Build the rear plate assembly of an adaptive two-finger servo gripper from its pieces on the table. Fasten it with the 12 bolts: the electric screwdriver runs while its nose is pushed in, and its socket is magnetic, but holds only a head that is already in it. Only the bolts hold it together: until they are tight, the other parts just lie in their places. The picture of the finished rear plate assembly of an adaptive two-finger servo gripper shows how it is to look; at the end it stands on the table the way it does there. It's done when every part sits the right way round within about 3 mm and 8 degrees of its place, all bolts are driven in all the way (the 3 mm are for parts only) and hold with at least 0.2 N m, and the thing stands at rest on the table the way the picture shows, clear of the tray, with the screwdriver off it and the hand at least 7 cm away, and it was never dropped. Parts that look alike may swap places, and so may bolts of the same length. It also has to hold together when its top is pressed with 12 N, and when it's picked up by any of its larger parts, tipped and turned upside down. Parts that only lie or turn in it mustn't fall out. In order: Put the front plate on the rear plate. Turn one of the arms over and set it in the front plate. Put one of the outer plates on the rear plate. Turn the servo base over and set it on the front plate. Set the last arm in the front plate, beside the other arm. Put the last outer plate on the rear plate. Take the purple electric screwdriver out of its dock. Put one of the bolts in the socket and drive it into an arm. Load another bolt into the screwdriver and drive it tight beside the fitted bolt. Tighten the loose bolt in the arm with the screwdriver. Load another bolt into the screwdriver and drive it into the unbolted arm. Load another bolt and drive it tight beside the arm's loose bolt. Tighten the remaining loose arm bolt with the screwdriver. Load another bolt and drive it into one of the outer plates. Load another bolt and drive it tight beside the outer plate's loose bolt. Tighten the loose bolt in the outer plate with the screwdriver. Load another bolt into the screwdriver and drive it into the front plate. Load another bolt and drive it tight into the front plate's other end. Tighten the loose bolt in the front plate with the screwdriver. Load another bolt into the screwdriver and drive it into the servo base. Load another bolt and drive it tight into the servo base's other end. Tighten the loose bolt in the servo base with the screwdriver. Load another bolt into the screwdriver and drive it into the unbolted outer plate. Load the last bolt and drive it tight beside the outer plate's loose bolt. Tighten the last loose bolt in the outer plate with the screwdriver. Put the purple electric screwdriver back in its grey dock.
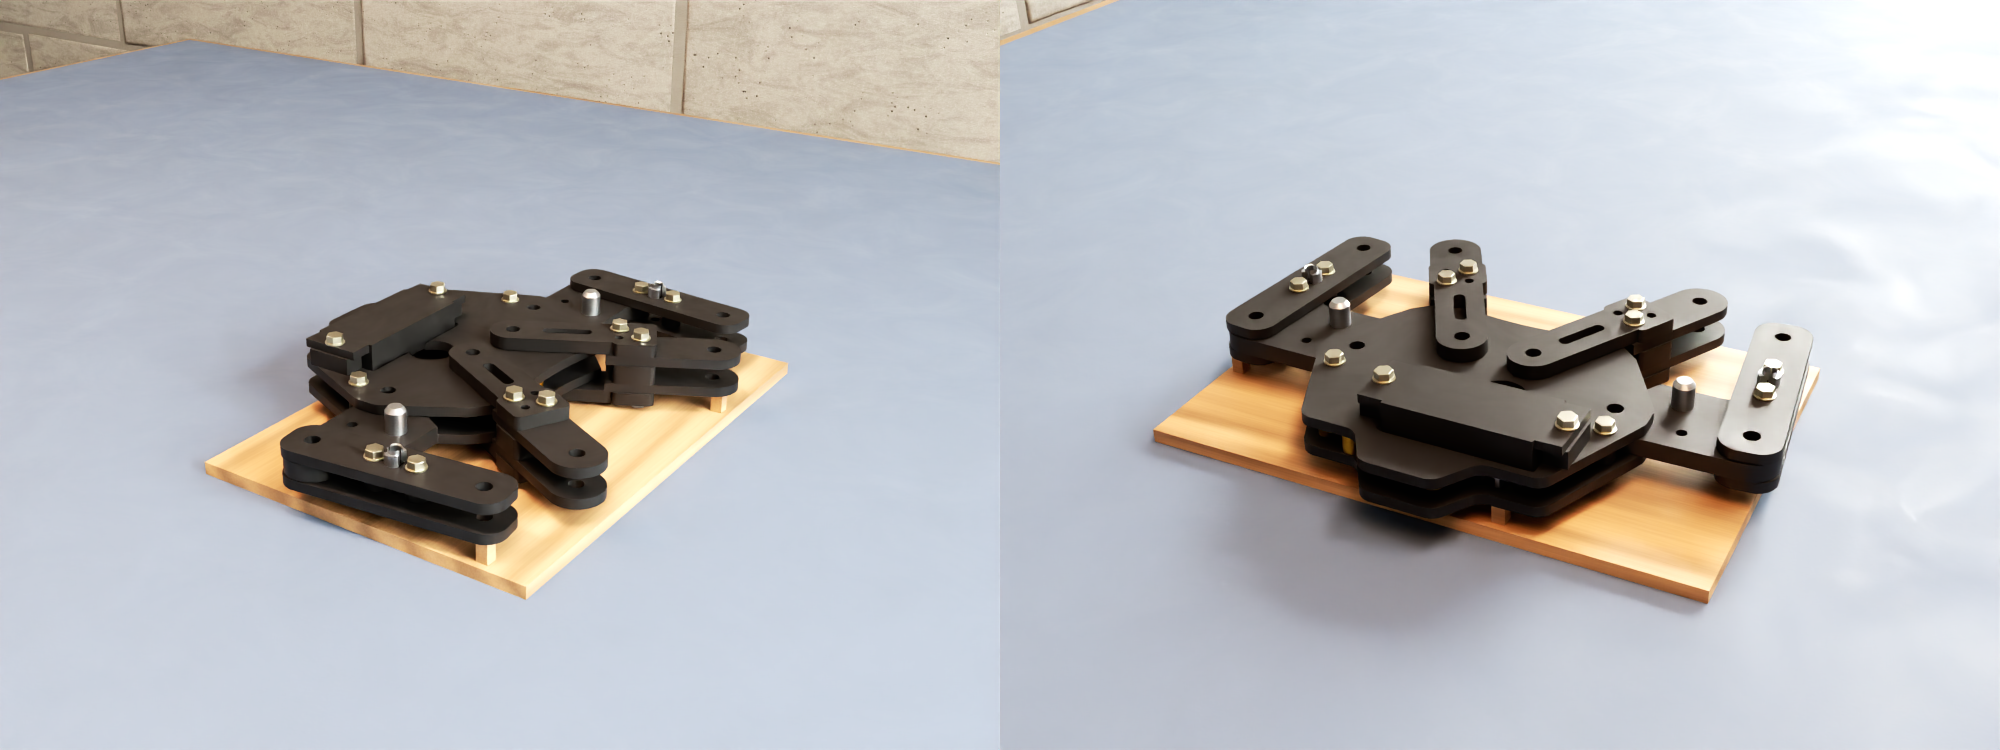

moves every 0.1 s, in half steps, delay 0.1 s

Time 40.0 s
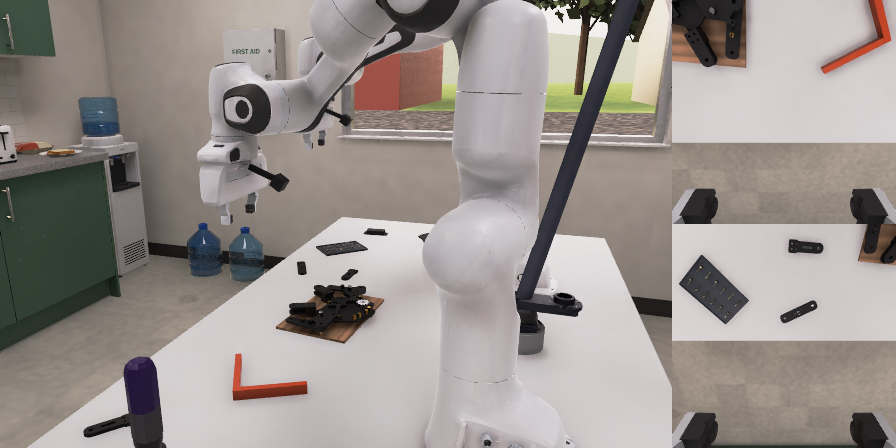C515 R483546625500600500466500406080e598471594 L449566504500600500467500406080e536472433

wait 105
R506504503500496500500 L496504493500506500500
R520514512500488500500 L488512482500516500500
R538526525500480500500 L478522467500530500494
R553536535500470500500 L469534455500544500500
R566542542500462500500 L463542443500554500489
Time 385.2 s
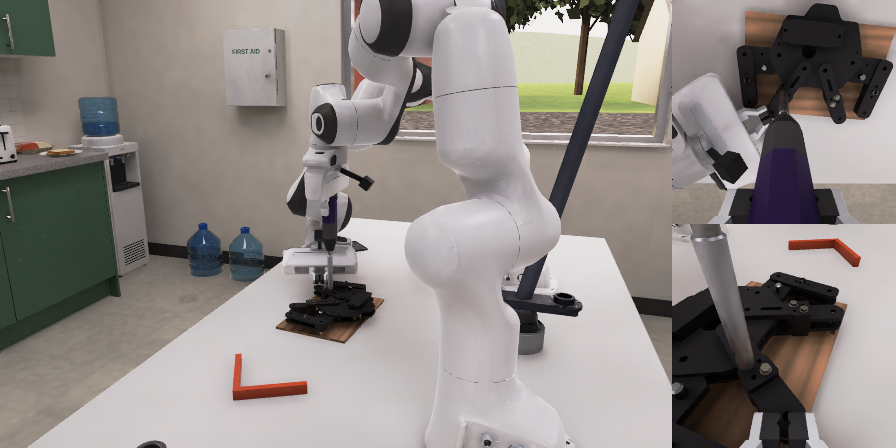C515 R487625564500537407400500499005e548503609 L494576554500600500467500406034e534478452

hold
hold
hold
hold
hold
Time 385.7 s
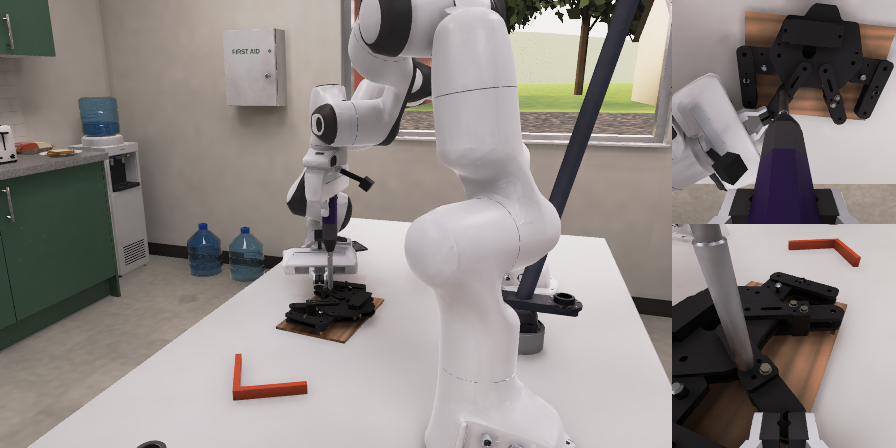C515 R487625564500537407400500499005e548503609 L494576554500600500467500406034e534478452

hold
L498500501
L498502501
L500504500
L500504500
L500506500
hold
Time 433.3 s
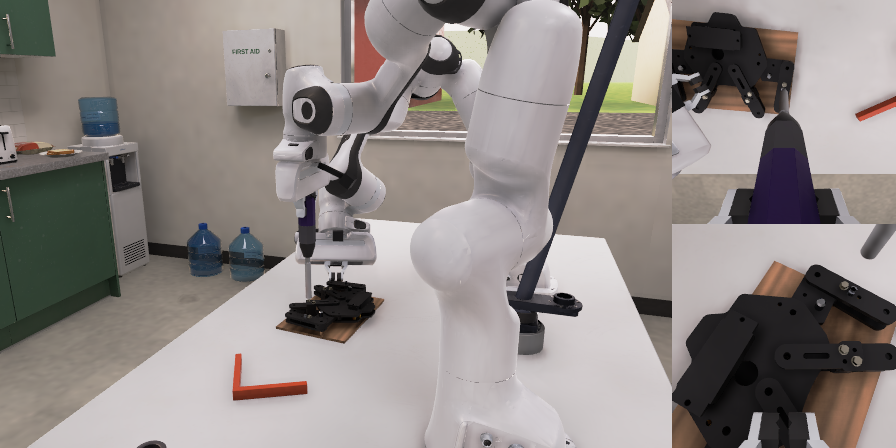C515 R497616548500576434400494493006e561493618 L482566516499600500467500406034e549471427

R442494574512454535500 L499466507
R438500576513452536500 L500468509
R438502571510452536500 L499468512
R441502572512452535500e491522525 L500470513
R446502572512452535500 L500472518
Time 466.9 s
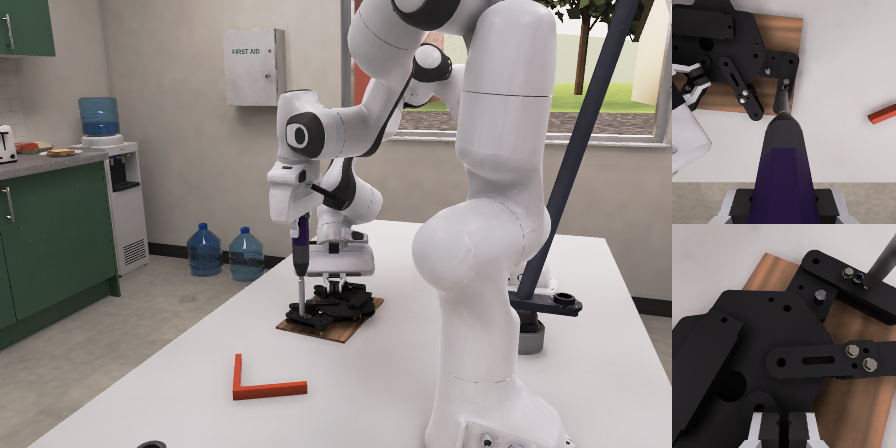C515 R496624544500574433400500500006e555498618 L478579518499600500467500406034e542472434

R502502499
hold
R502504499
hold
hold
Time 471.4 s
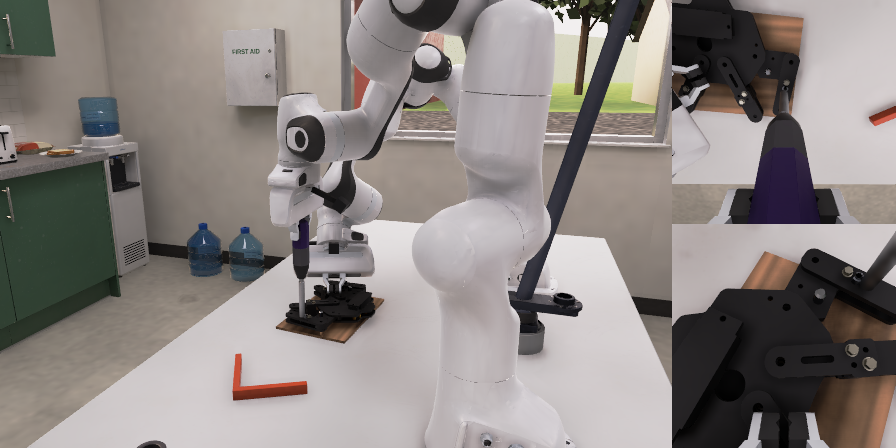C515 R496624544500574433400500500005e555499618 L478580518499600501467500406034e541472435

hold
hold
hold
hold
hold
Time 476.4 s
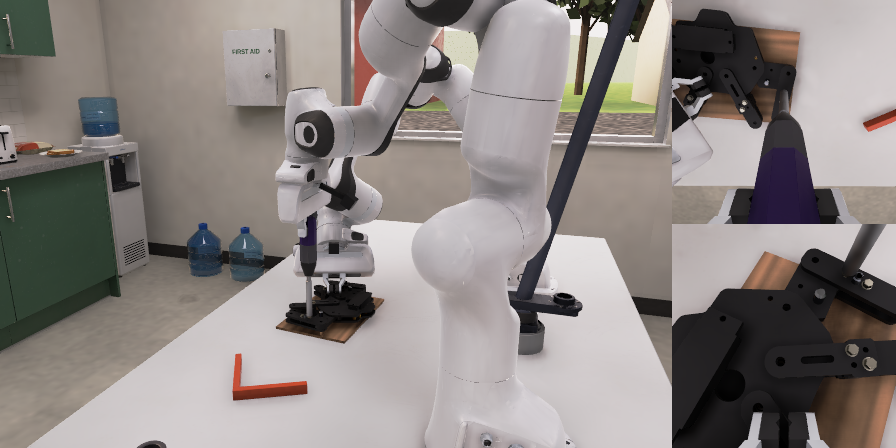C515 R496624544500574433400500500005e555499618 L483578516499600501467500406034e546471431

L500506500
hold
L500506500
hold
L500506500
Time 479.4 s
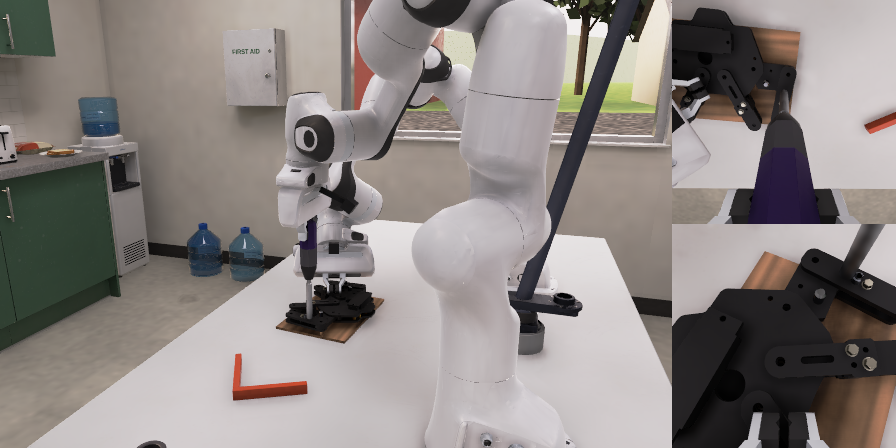C515 R496624544500574433400500500005e555499618 L483580516498600501467500406034e545471432

hold
hold
L500506500
hold
hold
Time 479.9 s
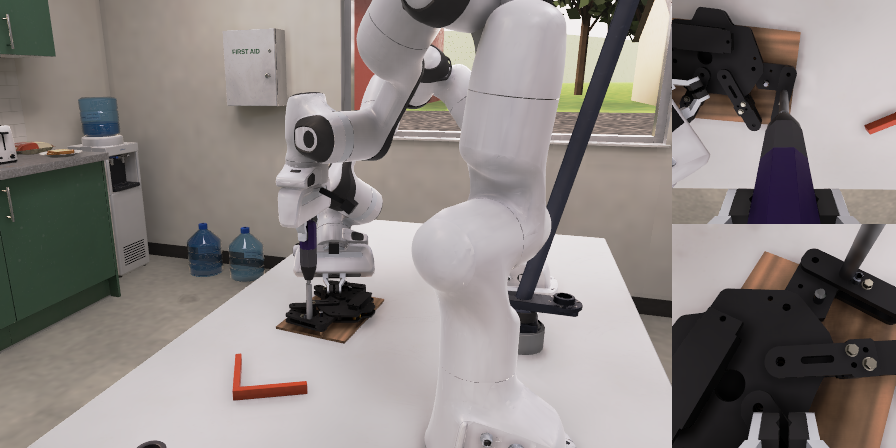C515 R496624544500574433400500500005e555499618 L483580516499600501468500405034e545471432

L502506499
hold
hold
hold
hold
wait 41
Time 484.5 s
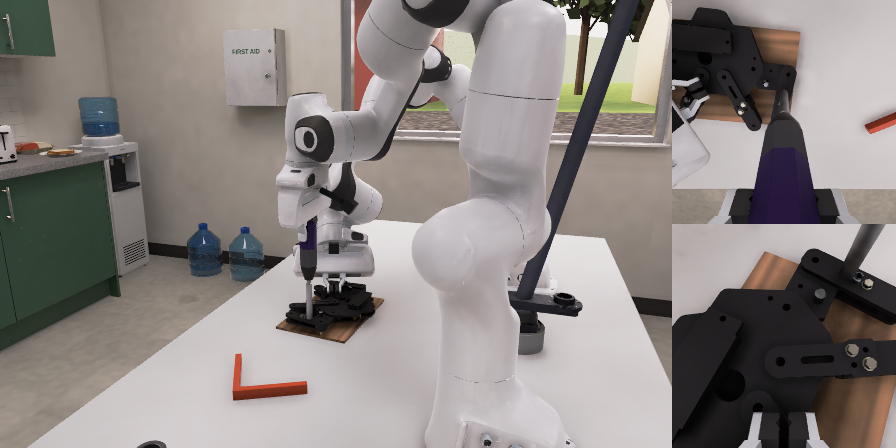C515 R496624544500574433400500500005e555499618 L483580516498600501467500406034e545471432

hold
hold
hold
hold
hold
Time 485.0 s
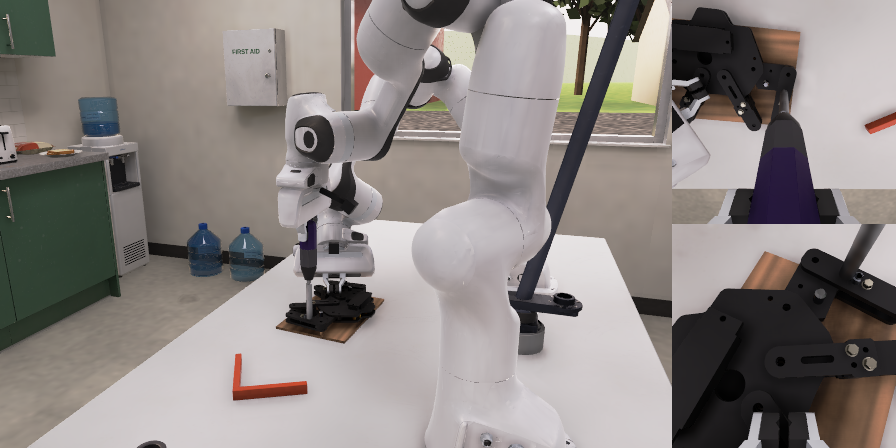C515 R496624544500574433400500500005e555499618 L483580516498600501467500406034e545471432

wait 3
L500500500
L502494499
L502488499
L500482500
L499468503
R500502500 L499458503
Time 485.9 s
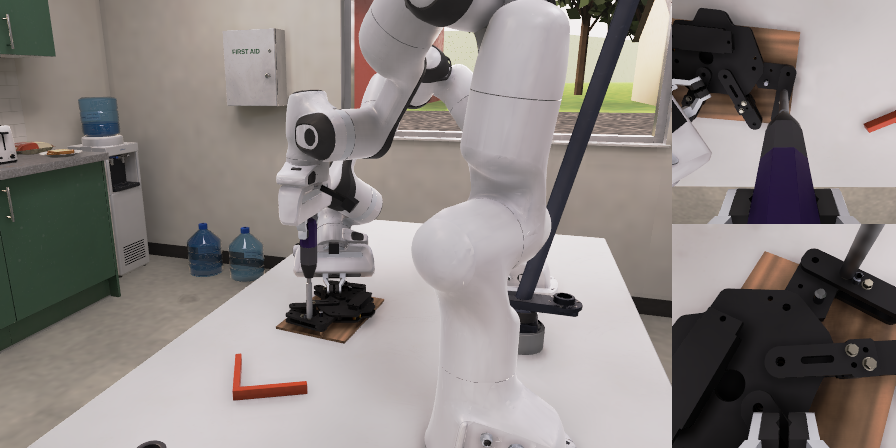C515 R496624544500574433400500500005e555499618 L483578515498600501467500406034e546471431

R500486504 L501456502
R500466513501498502500 L500458500
R496454527502492508500 L499460503
R490456541505482513500 L497458506
R482472560508470523500 L498458508
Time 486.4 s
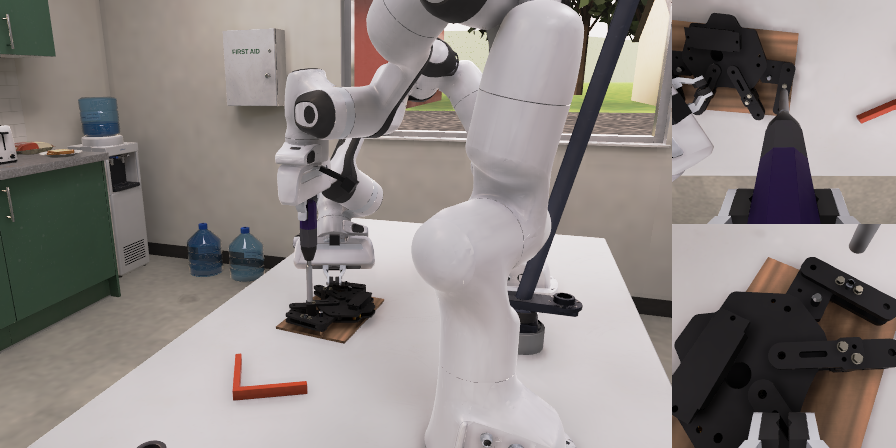C515 R496618547500575434400497497006e560493617 L483568516499600501467500406034e550471427

R476488574509458534500 L500458509
R475500581511454537500 L501460515
R476500578513452536500 L501462520
R475502577512452535500 L501466522
R473502578512452535500 L501468527
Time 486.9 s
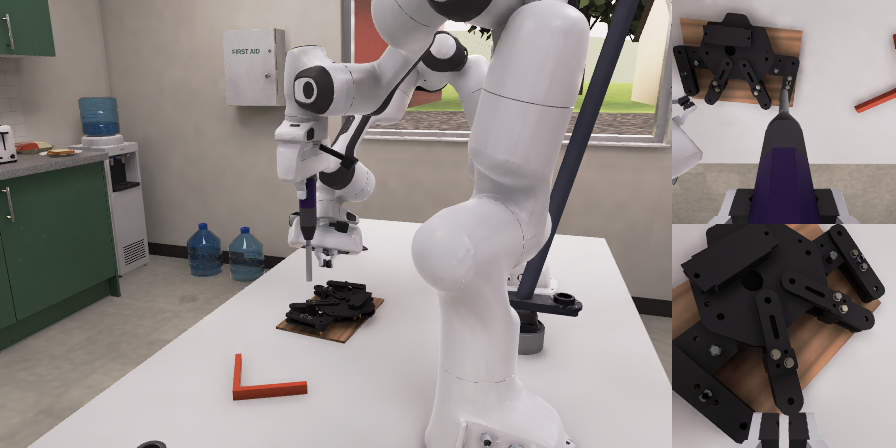C515 R490614566500581441413471459006e566489619 L483557519499600501467500406034e551471426

R477502576512450532500 L501474531
R480498574512450532500 L502476533
R485498574512450530500 L501482536
R492500574513450529500 L502484538
R496502573512448527500e515504524 L502490538
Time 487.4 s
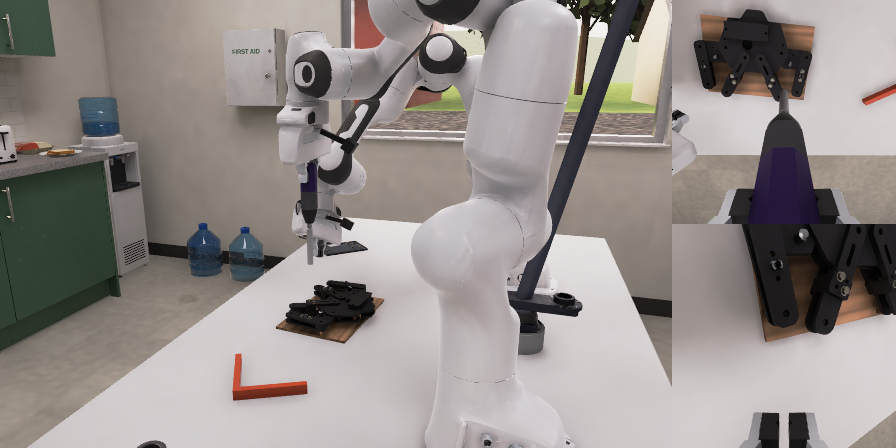C515 R485614587500587451455456422006e569490624 L483551528499600501467500406034e548471430

R500502572511446526500 L502490538
R505502572513446525500 L501494540
R507500573513448525500 L499496541
R510500574512448523500 L500498538
R513500575511446521500 L500498538
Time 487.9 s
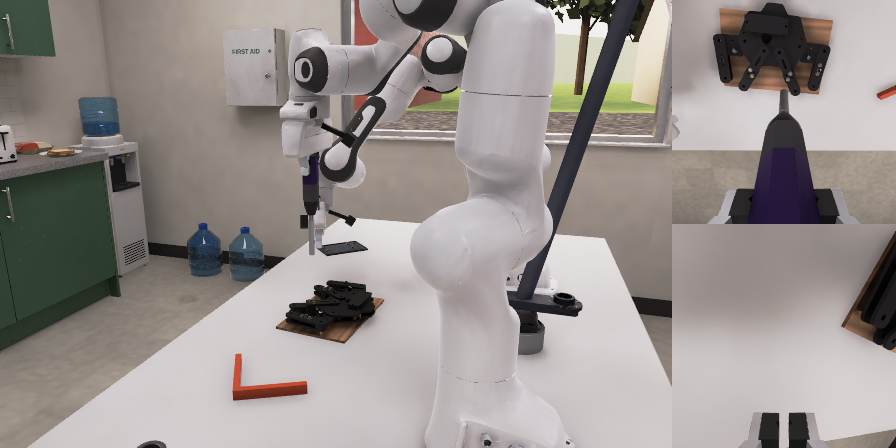C515 R485615606500592462510462408006e573490630 L483549538499600500467500406034e543472436

R514500572512444518500 L504498541
R516500573512444518503 L504498541
R517500570512444518500 L503498539
R519500574513444516500e526504523 L501498540
R522500575514442513500 L501498540
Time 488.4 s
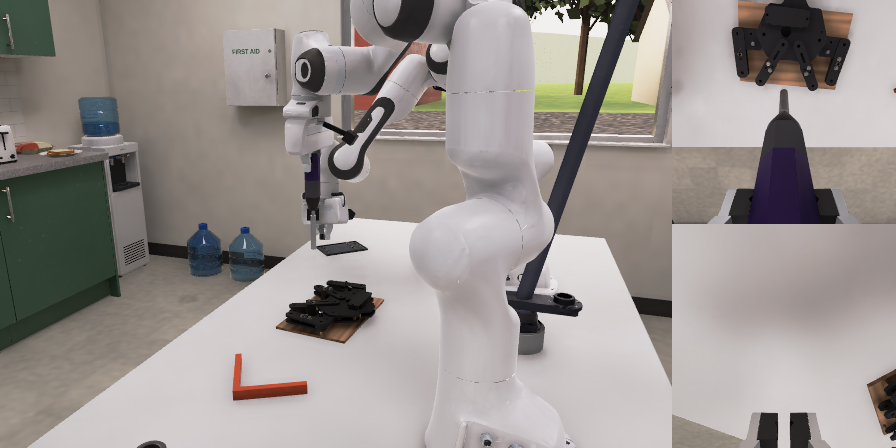C515 R489615626500596472563479425007e580490635 L484549549499600500467500406034e538474443

R526500574513442511500 L501498540
R530500570511442512500 L502498538
R533502571513442511500 L505498538
R533502571512442510500 L503496539
R532500569513442507500 L500496538
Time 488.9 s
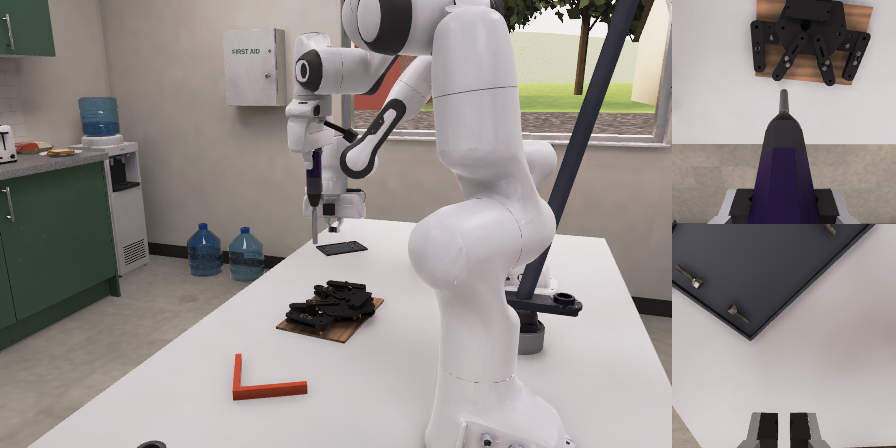C515 R497615646500599484595495469007e587491640 L485549560499600501467500406034e533478451

R534502572512442505500 L500498534
R534506572512442505500 L502498529
R533516571511446503500 L502498521
R528524562511452503500 L500498516
R522534545510464502500 L500498513
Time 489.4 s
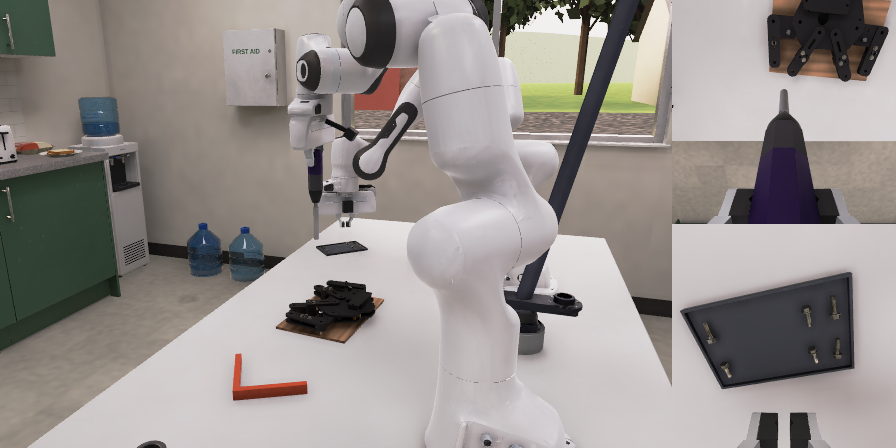C515 R506617665500600495597501524007e594492644 L485549568499600501467500406034e529481457

R516540530506478499506 L500498509
R504538512502490499500
R500530504
R497520499503500501497 L500498500
R500514500
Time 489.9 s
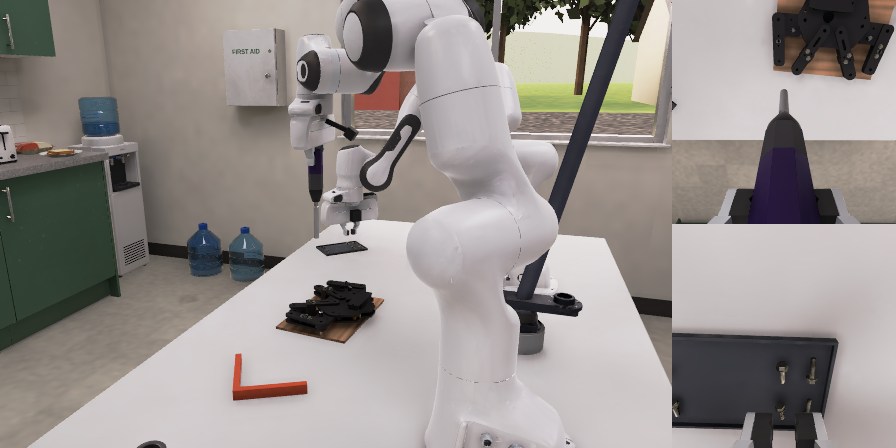C515 R509626672500600499590500543013e593498650 L485549570499600501467500406034e529482458

R499508498
hold
hold
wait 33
R500502500
R500512500500498500500e502512512
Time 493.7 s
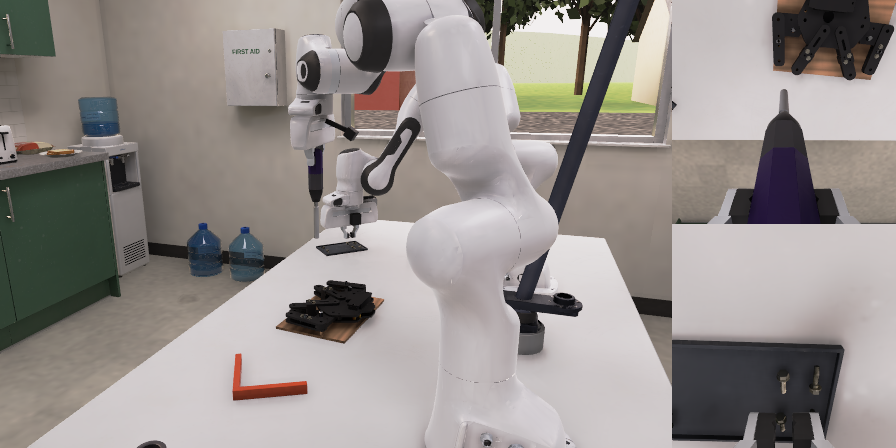C515 R509628672500600500590500543010e592499651 L485549570499600501467500406034e528482458

R500522500500494500500
R500524500
R497516499
R500512500
R500508500
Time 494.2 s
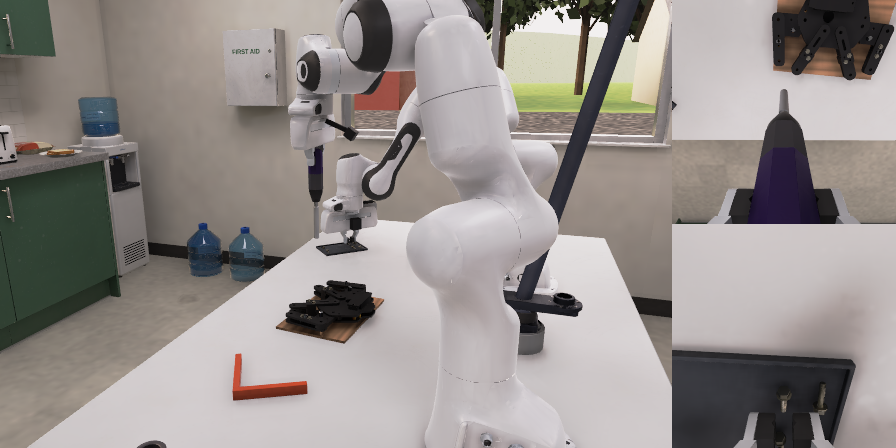C515 R509632672500600500589500545010e592502653 L485549570499600501467500406034e529482458

R498508501
R497506499
R499506498
R500504500
hold
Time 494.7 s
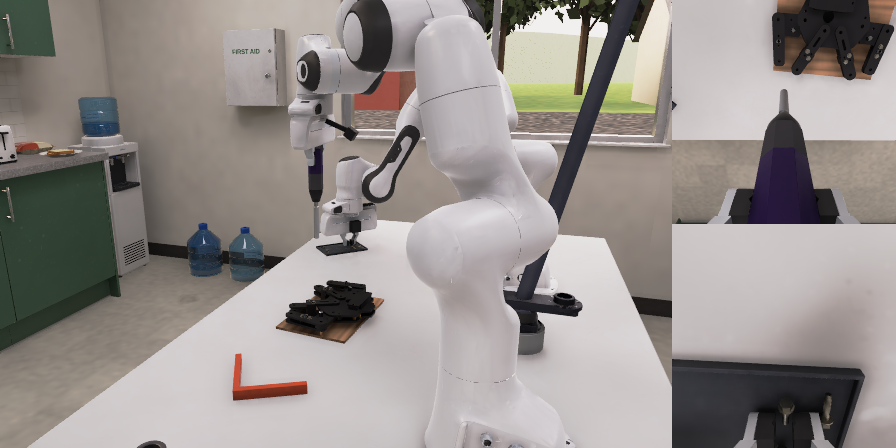C515 R508634672500600500589500545010e591504654 L485549570499600501467500406034e528482458

R500502500
R500502500498498501497
hold
R500498500500500500500
R499498498500500500497
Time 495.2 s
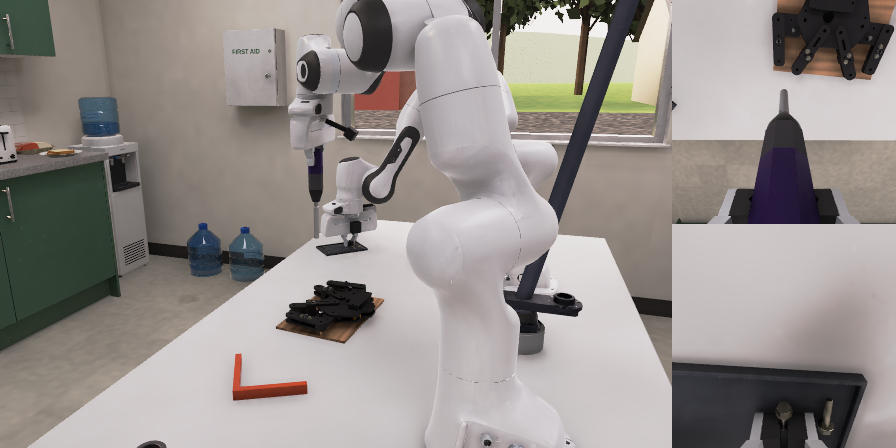C515 R508635672500600500589501546004e591504655 L485549570499600501467500406034e528482458

R500500500
hold
R500500500500500500504
hold
hold
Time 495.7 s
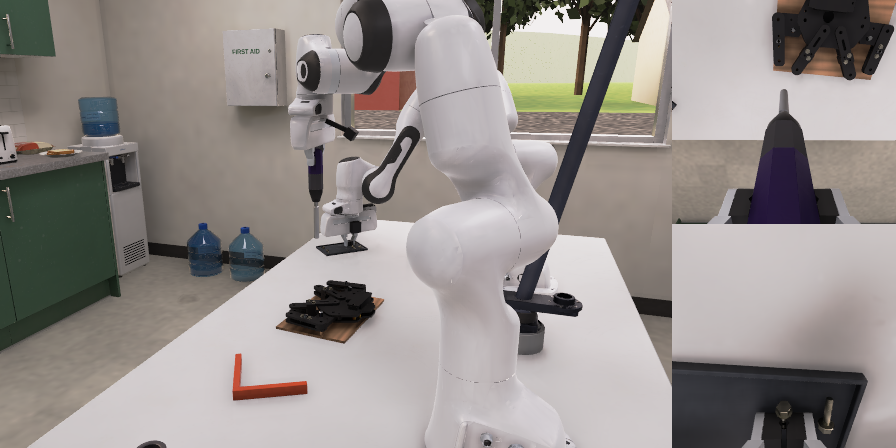C515 R508635672500600500589501546003e591504655 L485549570499600501467500406034e528482458

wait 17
R500494500500500500490
R500478500
R500458500500502500500
R501436497
R500428491496512500500
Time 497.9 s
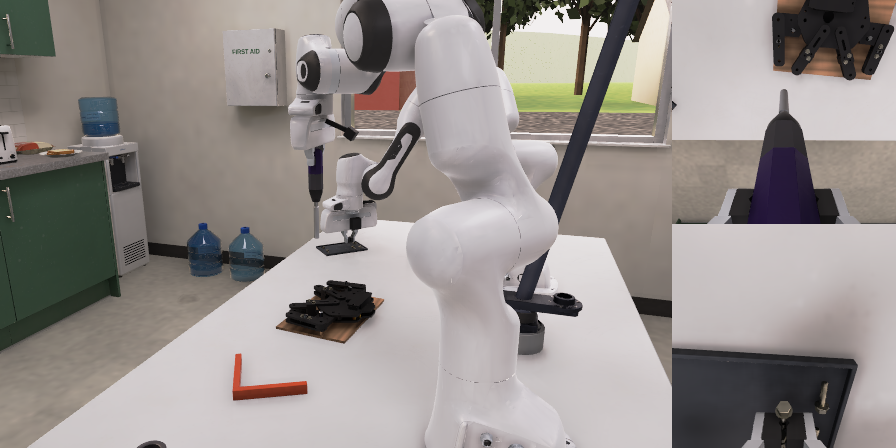C515 R508630672499600500589501546003e592501653 L485549570499600501467500406034e528482458

R494442476488536502500
R494462463480554501500
R492476459476560502500
R493482461475562500500
R494486458474560498500
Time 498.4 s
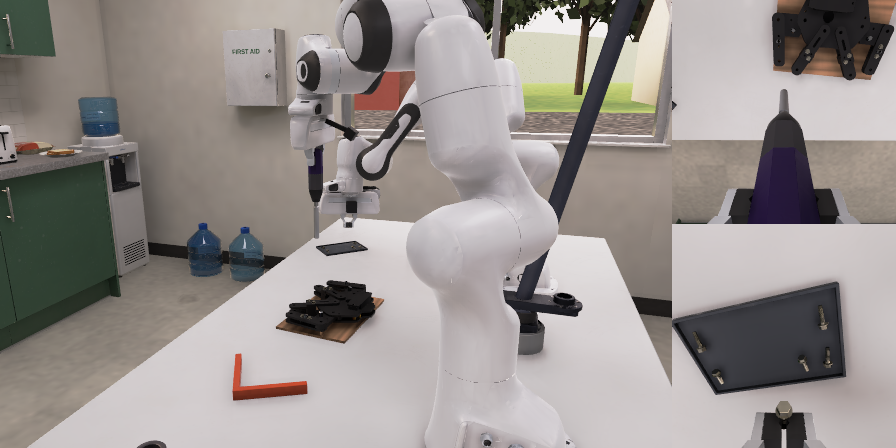C515 R507617665496599489599505511003e597493646 L485549570499600501467500406034e528482458

R492486459475560495500
R492488459473560492500
R491488457472558490500
R491488457471556488500e509502504
R493488456472556486500
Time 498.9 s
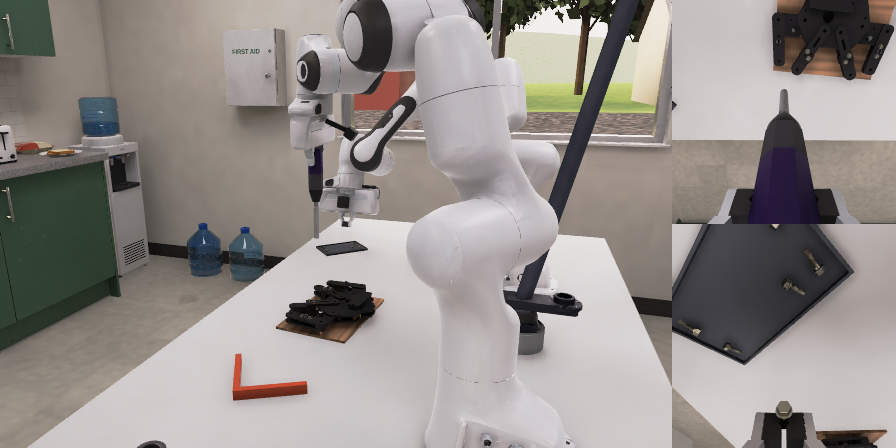C515 R505613654489594469589495454003e599491644 L485549570499600501467500406034e528482458

R493488456471554484500
R491486457470554482500
R492486459469552480500
R494488458468552478500
R493490456466550475500
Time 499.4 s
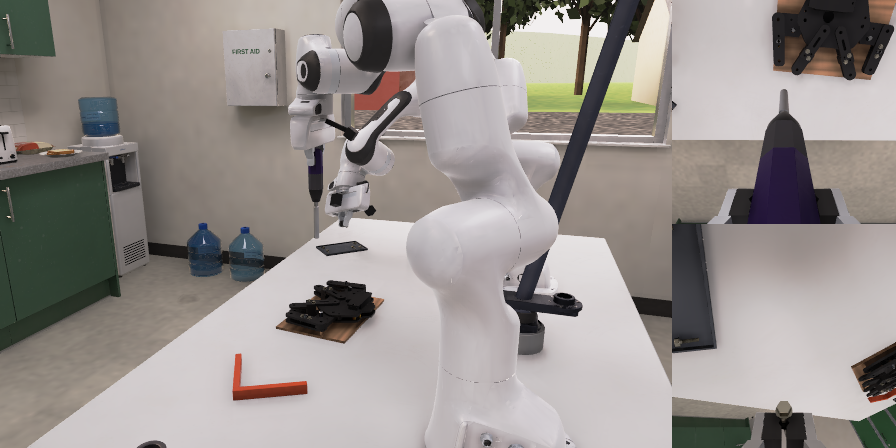C515 R503610642483586451551466421003e600491644 L485549570499600501467500406034e529482458

R493490456467548472500
R492492459467546472500
R492492459466546470500
R492494459464544467500
R491496457464542467500
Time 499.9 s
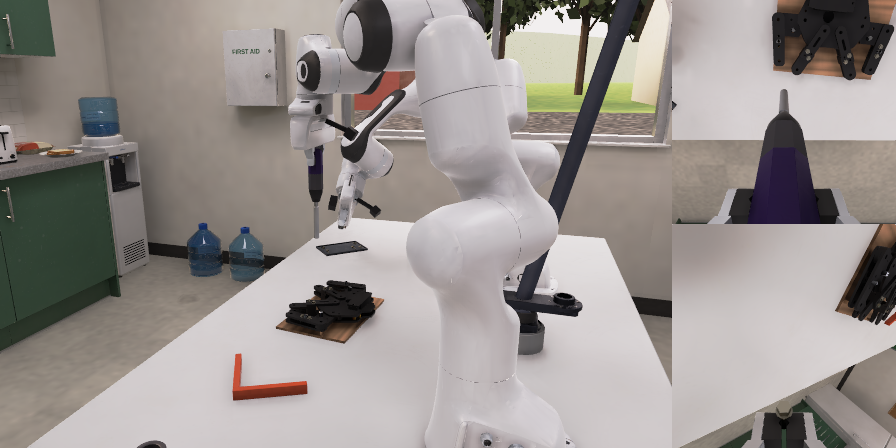C515 R501607631477573436500434425003e599491644 L485549570499600501467500406034e529482458

R492498459463540465500
R494500458464538462500
R493500461463536461500e492516515
R493500461463534461500
R491498462462532459500
